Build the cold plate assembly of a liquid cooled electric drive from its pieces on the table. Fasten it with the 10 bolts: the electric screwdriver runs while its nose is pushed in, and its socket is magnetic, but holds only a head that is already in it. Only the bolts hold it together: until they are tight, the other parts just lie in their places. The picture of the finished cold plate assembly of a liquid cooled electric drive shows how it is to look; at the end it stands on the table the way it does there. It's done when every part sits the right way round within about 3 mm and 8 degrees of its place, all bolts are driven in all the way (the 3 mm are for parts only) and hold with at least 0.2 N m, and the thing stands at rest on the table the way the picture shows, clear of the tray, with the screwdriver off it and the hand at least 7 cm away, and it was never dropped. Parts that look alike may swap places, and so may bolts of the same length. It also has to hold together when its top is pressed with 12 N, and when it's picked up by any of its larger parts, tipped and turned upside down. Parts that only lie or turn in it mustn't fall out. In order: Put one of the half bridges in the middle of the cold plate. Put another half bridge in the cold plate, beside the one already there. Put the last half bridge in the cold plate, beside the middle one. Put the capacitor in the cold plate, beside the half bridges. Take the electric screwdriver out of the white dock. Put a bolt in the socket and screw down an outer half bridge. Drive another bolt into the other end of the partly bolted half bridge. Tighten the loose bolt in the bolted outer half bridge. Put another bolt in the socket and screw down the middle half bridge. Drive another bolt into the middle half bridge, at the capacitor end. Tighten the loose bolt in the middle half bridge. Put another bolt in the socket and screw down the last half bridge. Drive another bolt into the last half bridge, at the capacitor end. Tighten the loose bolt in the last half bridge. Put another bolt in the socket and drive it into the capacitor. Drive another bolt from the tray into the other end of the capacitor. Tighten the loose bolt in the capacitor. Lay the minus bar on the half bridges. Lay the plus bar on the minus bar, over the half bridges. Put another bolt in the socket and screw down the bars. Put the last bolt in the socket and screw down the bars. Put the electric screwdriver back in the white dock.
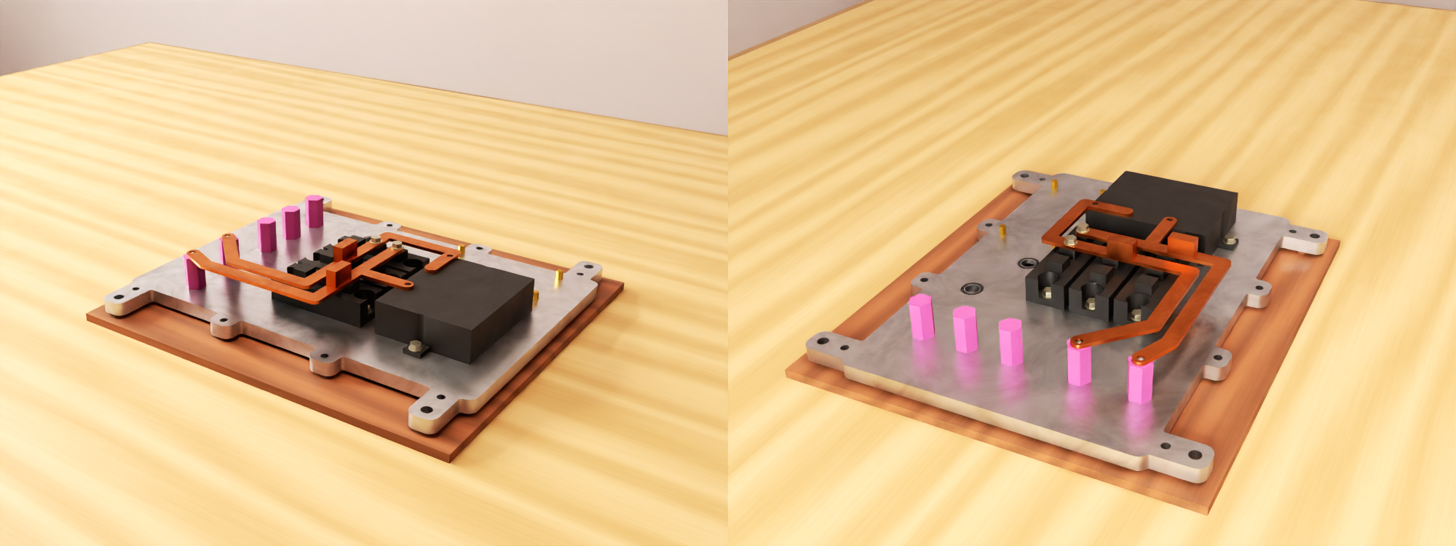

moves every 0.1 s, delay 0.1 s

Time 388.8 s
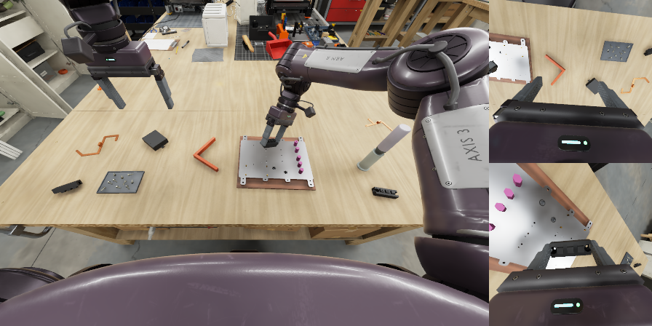C555 R526617351473588461422456456077e567532307 L440565337500600500400500500110e407495269 E500555

R514516506503531473500
R513516506504527477500
R510517503504521483500
R506516501503514489500
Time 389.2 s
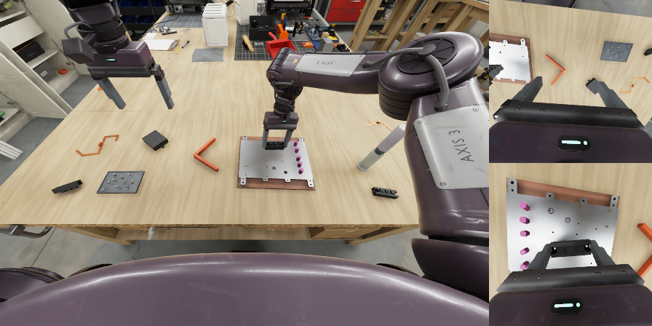C555 R531625355494596472400492494077e565534308 L440565337500600500400500500110e407495269 E500555

R504512500501506495500
R502508499500502499500
R501504499
R500502498
